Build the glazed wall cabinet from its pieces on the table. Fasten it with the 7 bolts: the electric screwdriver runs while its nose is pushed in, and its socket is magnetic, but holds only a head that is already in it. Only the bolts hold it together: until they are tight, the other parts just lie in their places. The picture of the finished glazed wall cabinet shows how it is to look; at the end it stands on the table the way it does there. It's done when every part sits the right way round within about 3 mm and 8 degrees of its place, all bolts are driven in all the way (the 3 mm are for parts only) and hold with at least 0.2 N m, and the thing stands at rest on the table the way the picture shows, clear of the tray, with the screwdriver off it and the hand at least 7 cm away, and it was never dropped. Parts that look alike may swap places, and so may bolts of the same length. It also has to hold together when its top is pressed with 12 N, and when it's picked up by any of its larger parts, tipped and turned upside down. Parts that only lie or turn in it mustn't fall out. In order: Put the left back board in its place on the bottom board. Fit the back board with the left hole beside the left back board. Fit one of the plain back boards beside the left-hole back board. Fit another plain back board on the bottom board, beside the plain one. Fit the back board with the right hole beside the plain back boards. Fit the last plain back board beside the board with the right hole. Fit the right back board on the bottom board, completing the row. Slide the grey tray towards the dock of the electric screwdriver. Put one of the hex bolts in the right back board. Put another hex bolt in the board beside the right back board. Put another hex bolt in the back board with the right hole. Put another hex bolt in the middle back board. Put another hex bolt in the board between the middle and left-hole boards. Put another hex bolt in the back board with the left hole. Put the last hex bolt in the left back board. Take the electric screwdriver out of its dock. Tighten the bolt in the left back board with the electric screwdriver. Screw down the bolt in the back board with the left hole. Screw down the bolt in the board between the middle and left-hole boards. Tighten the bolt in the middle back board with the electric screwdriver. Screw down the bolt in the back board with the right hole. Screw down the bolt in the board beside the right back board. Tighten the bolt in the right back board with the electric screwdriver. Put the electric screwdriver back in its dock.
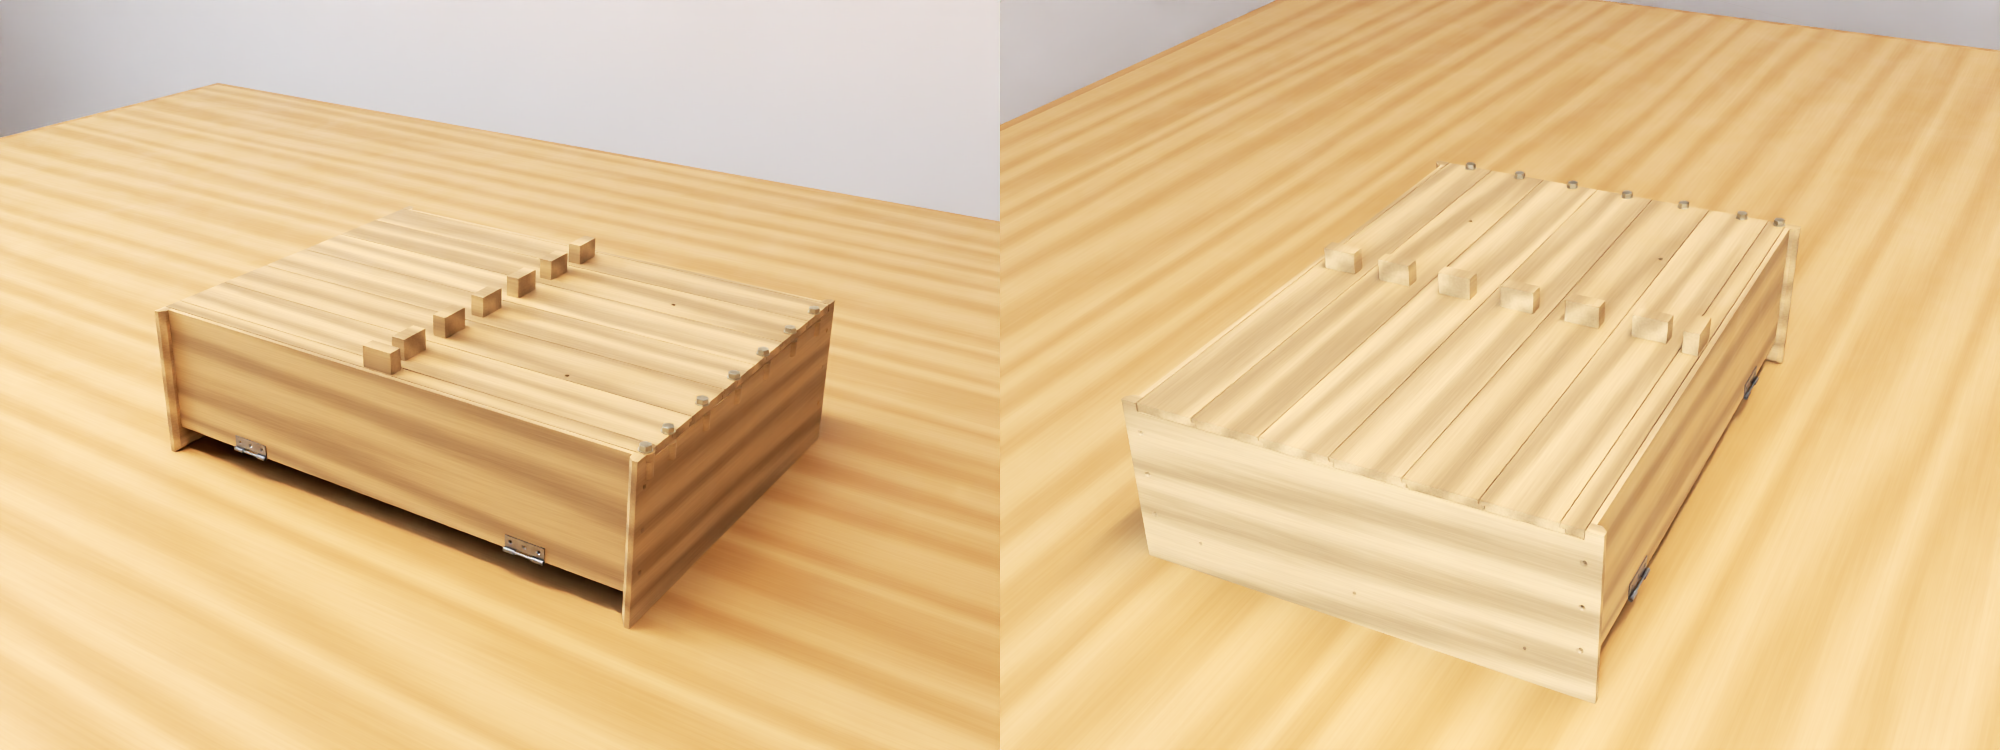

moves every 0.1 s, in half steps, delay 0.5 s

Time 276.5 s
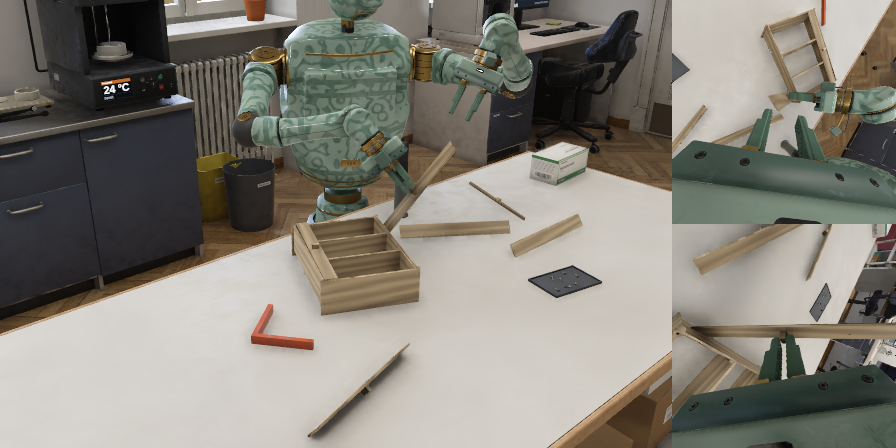C524 R549666664561575474578437503008e446636697 L577620667457588478414469541033e626613733

L493490490
hold
hold
hold
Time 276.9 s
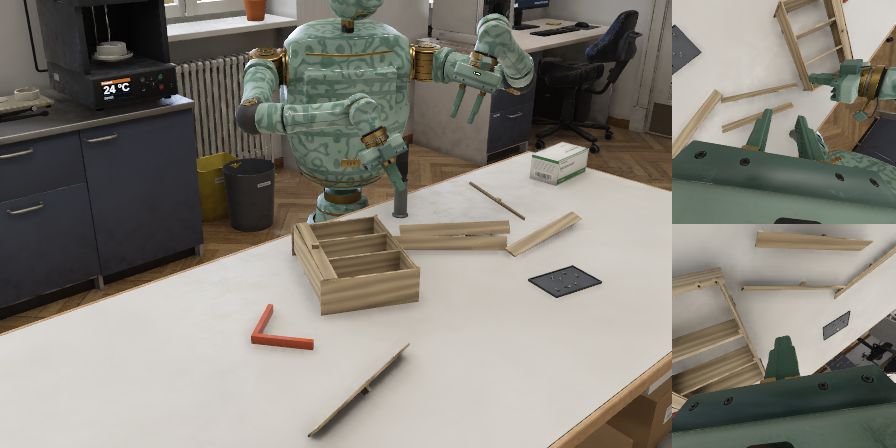C524 R543666663546586478586463535000e449626694 L580624674468593483411477540034e629611736

hold
hold
hold
hold
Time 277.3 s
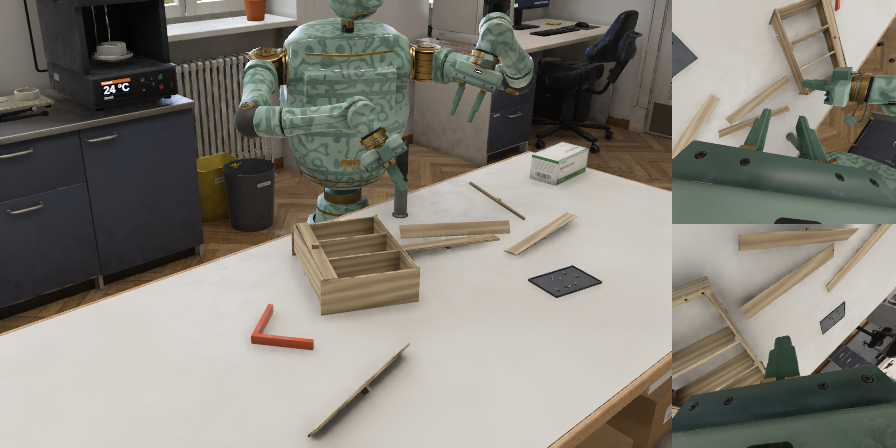C524 R545666663551583477585454525000e448629695 L578622671464591481412473540036e628611735

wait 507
R490500498499494503500
R474502493497486508500
R453506488496474513514
R431510484495460516508
R416512481495452521497
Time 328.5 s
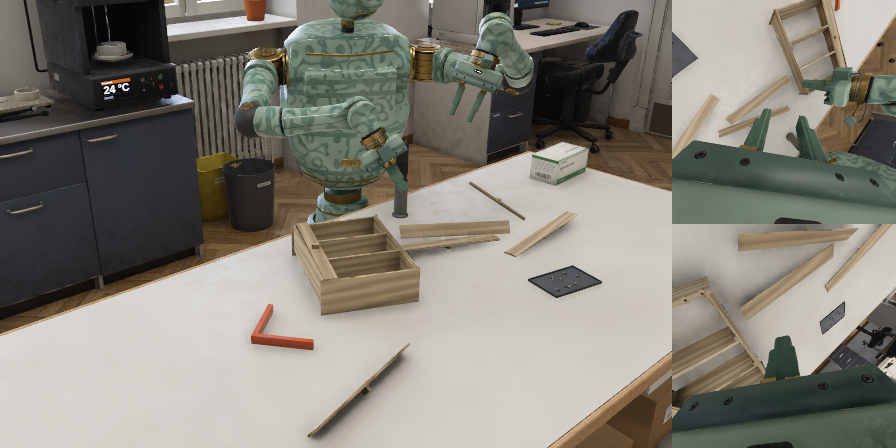C524 R545666663552582477585454524000e448629695 L578622671464591481412473540036e628611735

R406514475494448523500
R400512473493444526504
R397512471493442526500
R397512471493442526505
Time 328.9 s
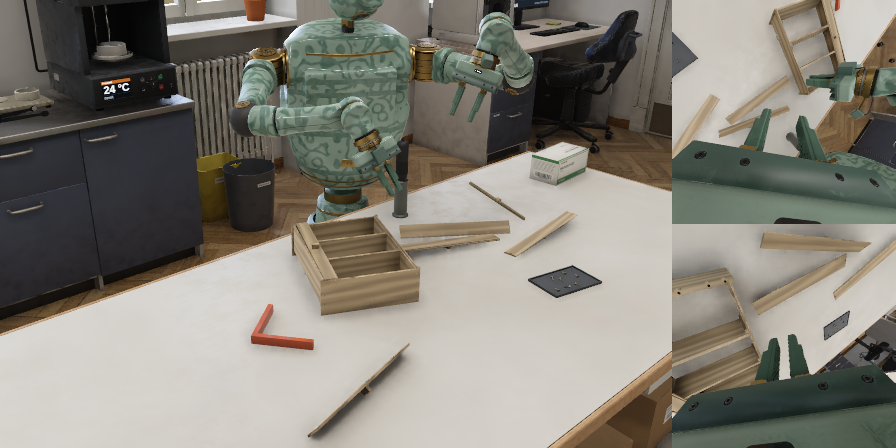C524 R538667662549585482584460538012e445628695 L578622671464591481412473540036e628611735

R397514471492442527500
R398514470492442527504
R397516468492444527500
R399514467493446526504
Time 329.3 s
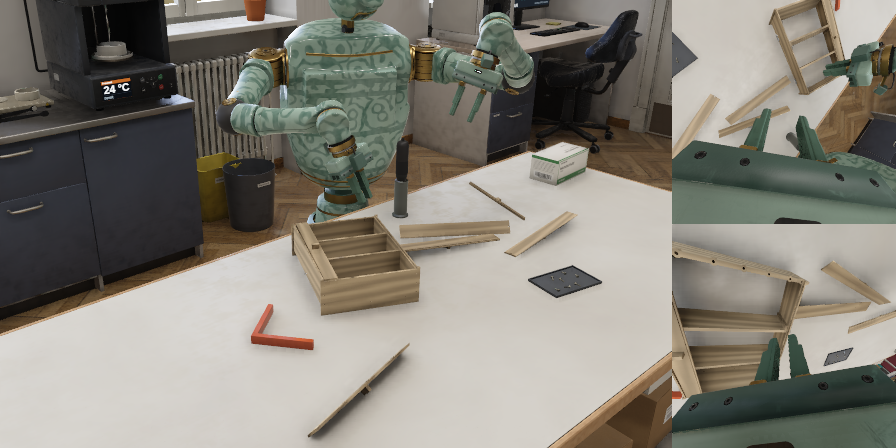C524 R518670656538592495568476570013e436627696 L578622671464591481412473540036e628611735

R405514469492448524500
R420510472493456522500
R439506478495468516500
R461502486497480511500
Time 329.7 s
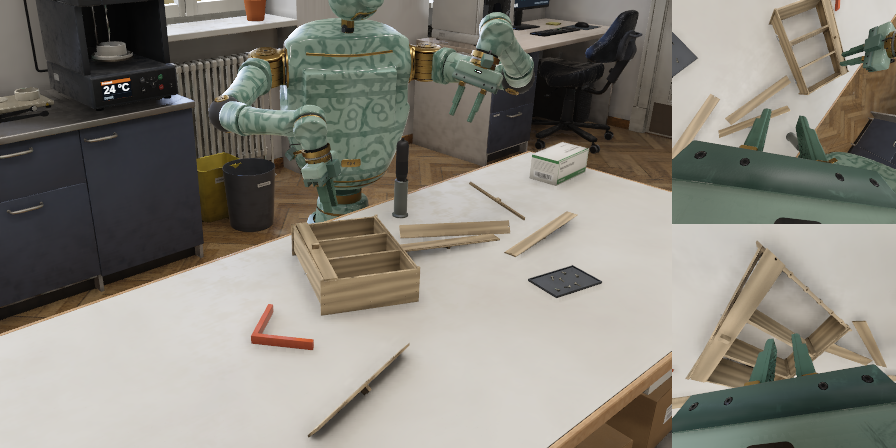C524 R496673650521598502535491593022e431625697 L578622671464591481412473540036e628611735

R482500496
R496500500499498503504
hold
hold
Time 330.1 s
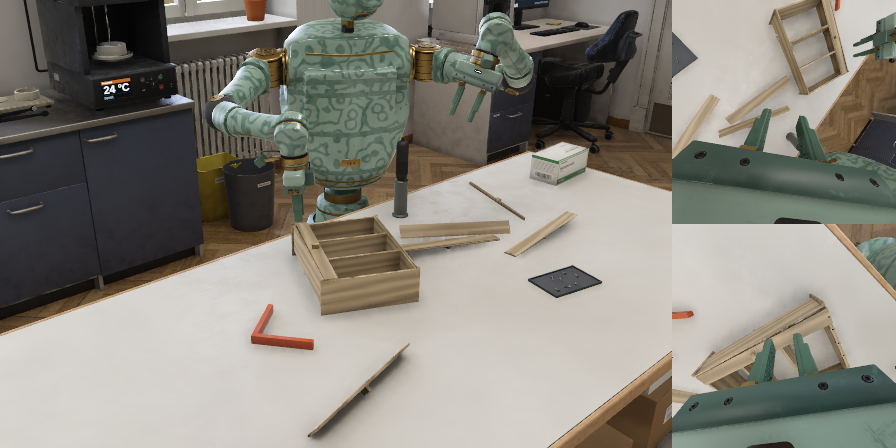C524 R476676643504600501500499600026e428625698 L578622671464591481412473540036e628611735

hold
hold
hold
R501498502500500500503
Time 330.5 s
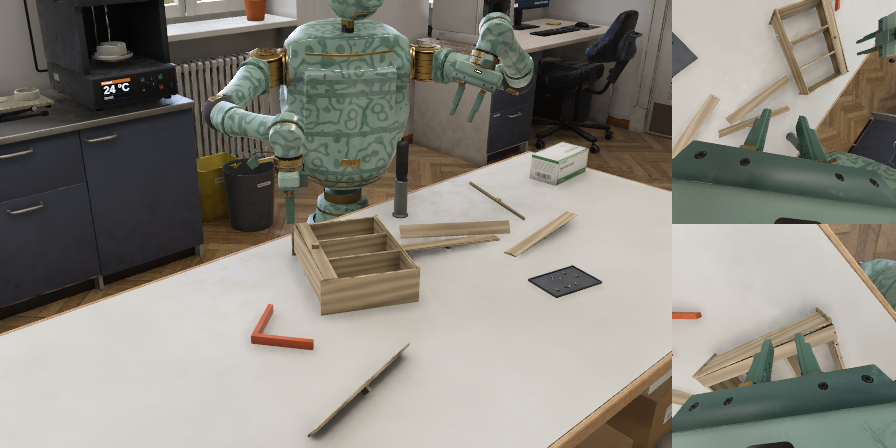C524 R474677642501600501496499600030e427625698 L578622671464591481412473540036e628611735

hold
R498498501500500500494
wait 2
R501500502
B502495508
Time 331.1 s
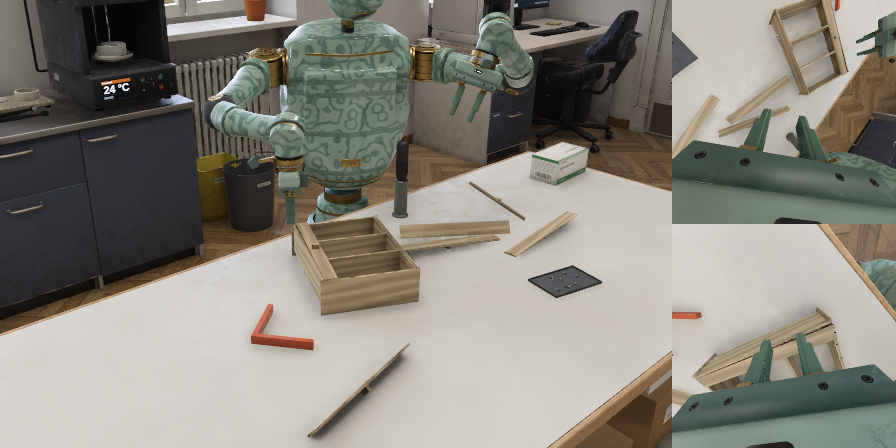C524 R474677642501600501496499600033e428625698 L578622671464591481412473540036e628611735

B507484525
B513473542
L495500498500500500500 B516467552
L497500499 B515466552
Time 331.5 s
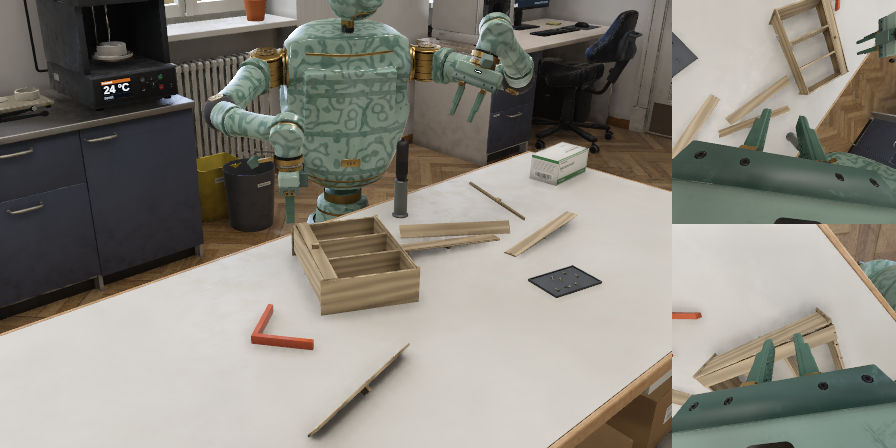C524 R474676642501600501496499600027e427625698 L578622671464591481412473540036e628611735

B512472543
B508483527
hold
hold
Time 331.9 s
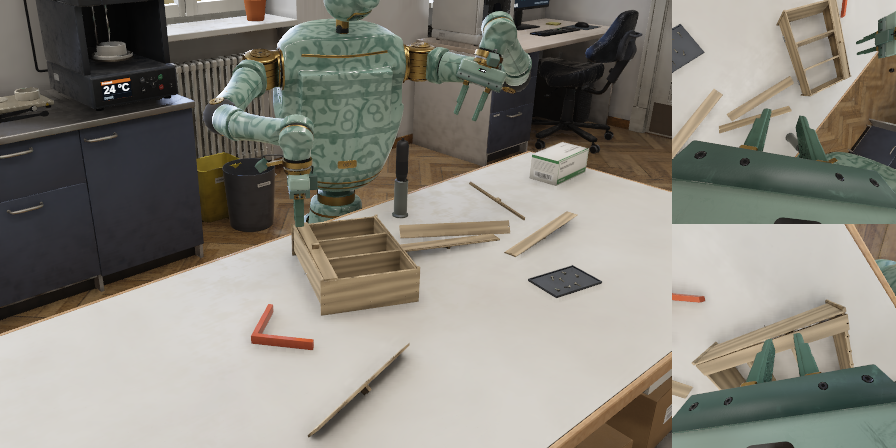C524 R482677633501600501485499599027e430625683 L582622673466591478409473531036e625611742

hold
hold
hold
hold
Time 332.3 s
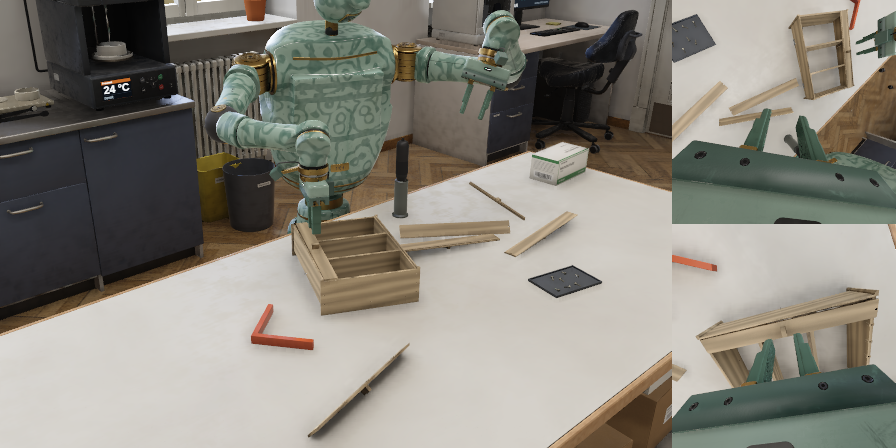C524 R489677627501600501476499597027e433625673 L586622675468591475406473523036e623611747

hold
hold
hold
hold
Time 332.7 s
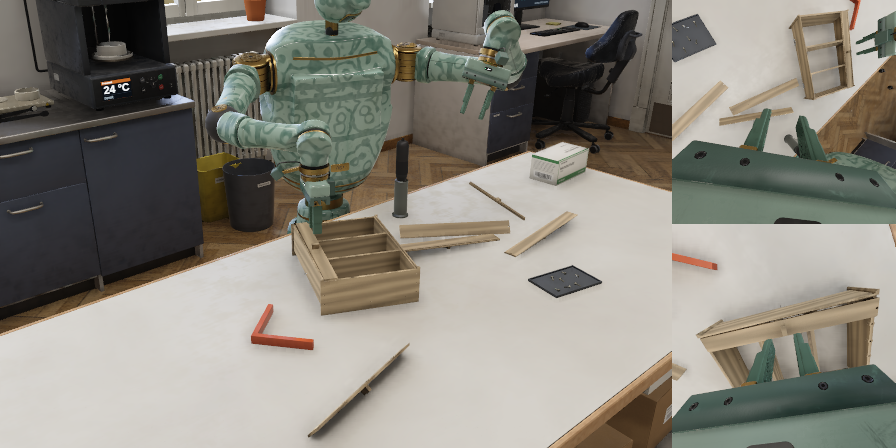C524 R489677627501600501477499597027e433625672 L586622675468591475406473523036e623611747

hold
hold
hold
hold
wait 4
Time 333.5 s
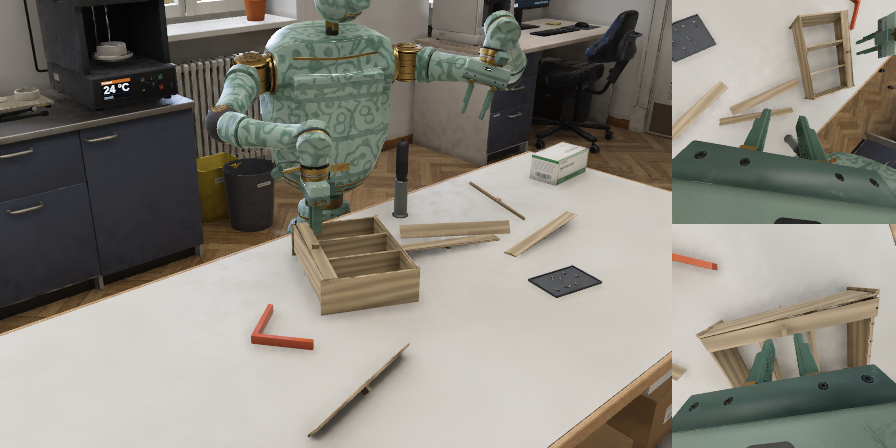C524 R489677627501600501477499597027e433625672 L586622675468591475406473523036e623611747

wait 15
R500506500
R500520500
R500532500
R500538500
R501534502
R499526503
R498516501
R498514501
R499510503
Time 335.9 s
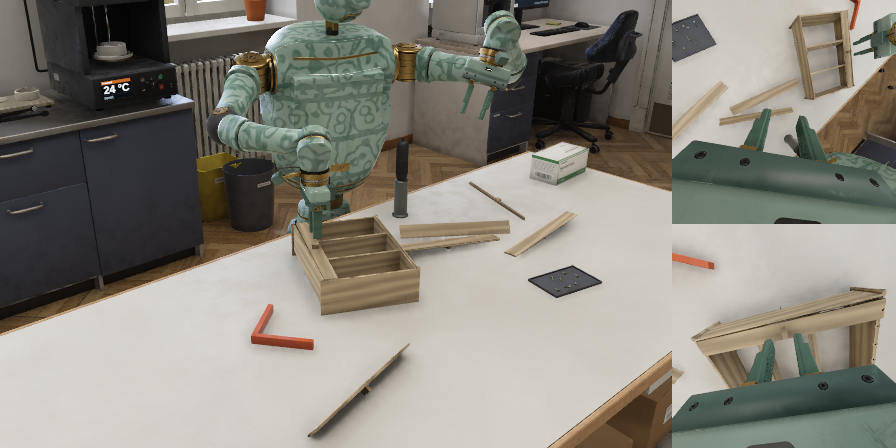C524 R489681627501600501477499597027e433627673 L586622675468591475406473523036e623611747

hold
R498500501
hold
R500498500501500502500
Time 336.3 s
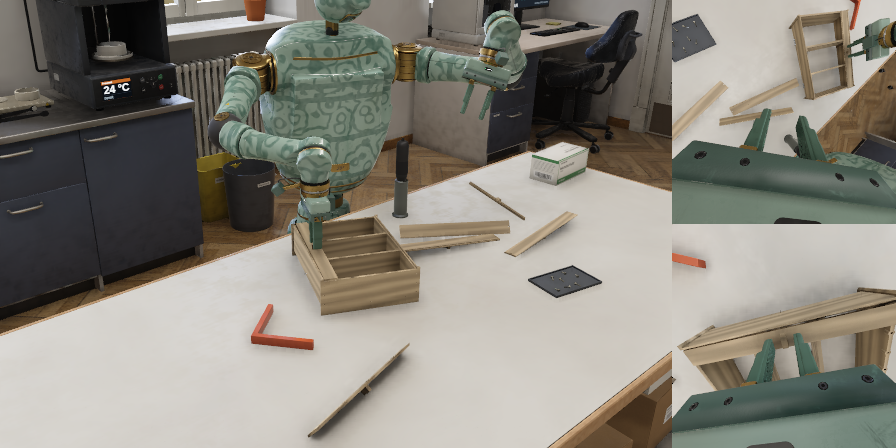C524 R489687627501600501477499597027e434630674 L586622675468591475406473523036e623611747

R500498500
hold
hold
hold
hold
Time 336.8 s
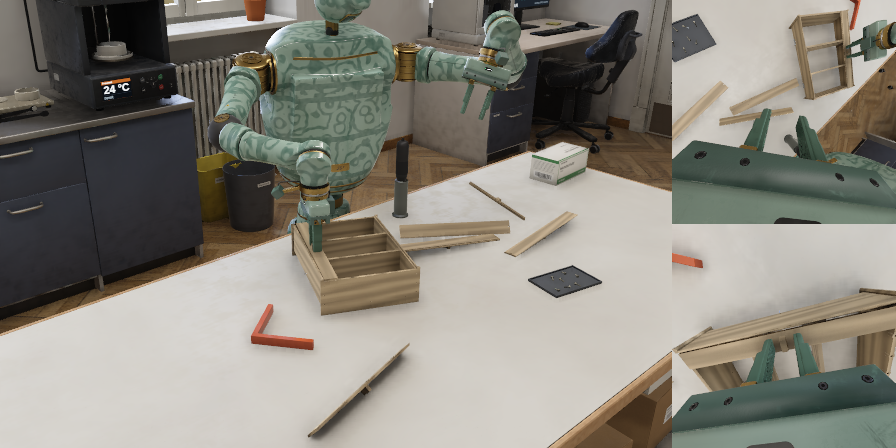C524 R489688627501600501477499597027e434631674 L586622675468591475406473523036e623611747

R498500501500500500472
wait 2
R501498502
hold
R500496500
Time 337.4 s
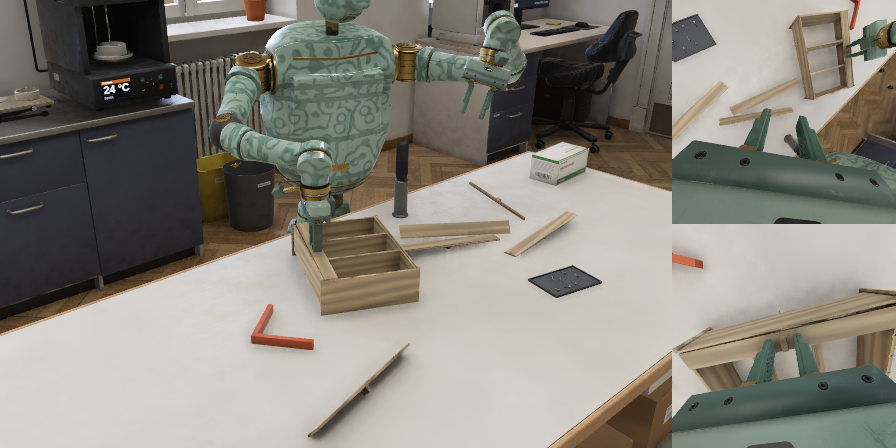C524 R489688627500600501476499597027e434631674 L586622675468591475406473523036e623611747

R498492501
R498488501
R498486501
R500484500
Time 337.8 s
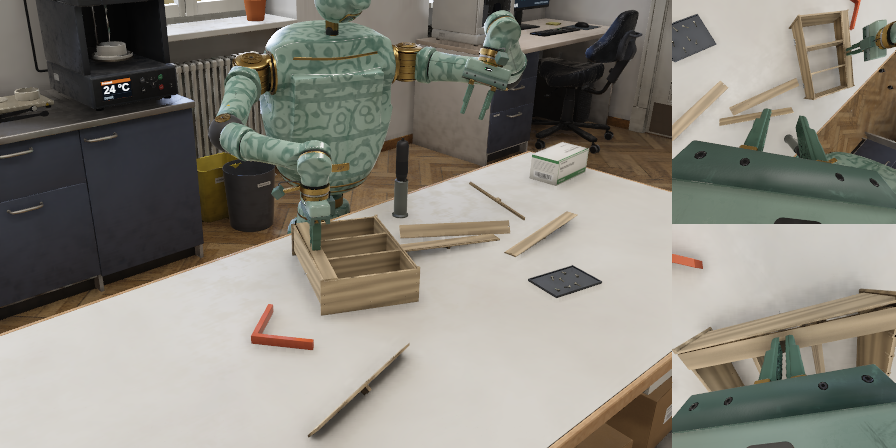C524 R489688627500600501477499597007e434631674 L586622675468591475406473523036e623611747

R501482502
R501486502
hold
hold
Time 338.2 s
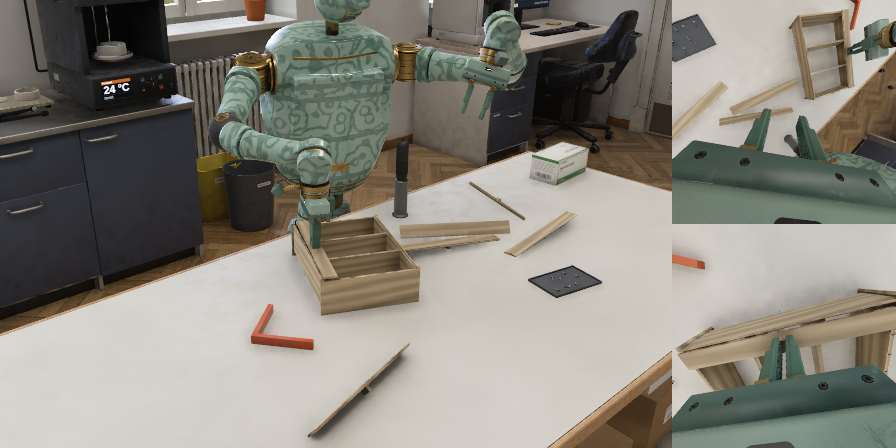C524 R489687627500600501477499597007e434630674 L586622675468591475406473523036e623611747

hold
hold
hold
hold
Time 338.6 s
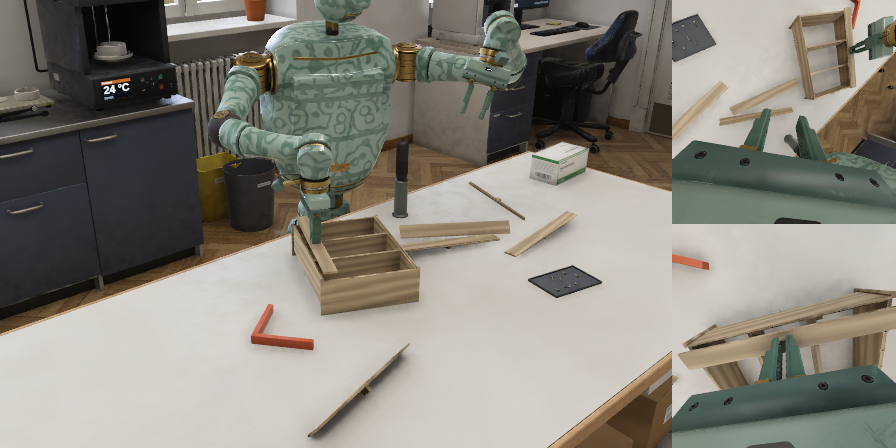C524 R489684627500600501477499597007e434629673 L586622675468591475406473523036e623611747

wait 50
R498502501
R497506499500498500500
R499510498
R500508500
R500506500
hold
R500502500
hold
